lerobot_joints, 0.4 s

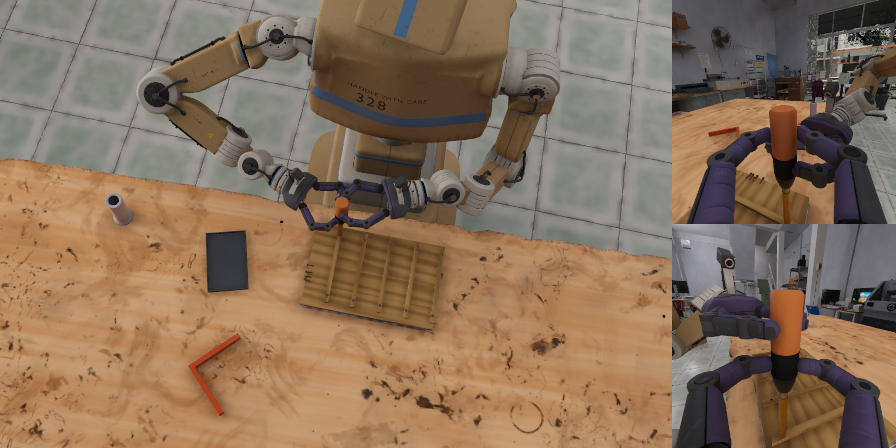R joints 61 64 -103 130 20 6 143, 350 -86 153, 39 92 -2, 92 -39 0, 23, tips 0 -19 130, 0 20 130. L joints 14 2 -26 124 -50 -26 125, 347 -88 194, 36 -93 0, -93 -36 0, 23, tips 0 20 144, 0 -20 145. Torso joints 388. Base. Camera 995 -35 1742, -37 -4 -93, -16 99 2
{"right_j1.pos": 61.3, "right_j2.pos": 64.4, "right_j3.pos": -103.5, "right_j4.pos": 130.0, "right_j5.pos": 20.2, "right_j6.pos": 6.3, "right_j7.pos": 142.6, "right_grip.pos": 18, "right_thumb_x.pos": 0.0, "right_thumb_y.pos": -19.2, "right_thumb_z.pos": 130.1, "right_index_x.pos": 0.0, "right_index_y.pos": 20.4, "right_index_z.pos": 130.2, "left_j1.pos": 13.5, "left_j2.pos": 2.2, "left_j3.pos": -25.8, "left_j4.pos": 124.4, "left_j5.pos": -49.6, "left_j6.pos": -25.6, "left_j7.pos": 125.5, "left_grip.pos": 18, "left_thumb_x.pos": 0.0, "left_thumb_y.pos": 20.1, "left_thumb_z.pos": 144.4, "left_index_x.pos": 0.0, "left_index_y.pos": -19.7, "left_index_z.pos": 144.9, "t1.pos": 388.1, "forward.pos": 0.0, "left.pos": 0.0, "turn_left.pos": 0.0}

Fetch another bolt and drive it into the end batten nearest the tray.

{"right_j1.pos": 61.2, "right_j2.pos": 64.4, "right_j3.pos": -103.5, "right_j4.pos": 129.4, "right_j5.pos": 20.1, "right_j6.pos": 6.8, "right_j7.pos": 142.8, "right_grip.pos": 7, "right_thumb_x.pos": 0.0, "right_thumb_y.pos": -2.1, "right_thumb_z.pos": 119.9, "right_index_x.pos": 0.0, "right_index_y.pos": -5.6, "right_index_z.pos": 114.1, "left_j1.pos": 13.4, "left_j2.pos": 2.2, "left_j3.pos": -25.8, "left_j4.pos": 124.1, "left_j5.pos": -49.5, "left_j6.pos": -25.4, "left_j7.pos": 125.2, "left_grip.pos": 7, "left_thumb_x.pos": 0.0, "left_thumb_y.pos": -4.6, "left_thumb_z.pos": 133.4, "left_index_x.pos": 0.0, "left_index_y.pos": 17.3, "left_index_z.pos": 125.7, "t1.pos": 387.9, "forward.pos": 0.1, "left.pos": 0.1, "turn_left.pos": 0.0}
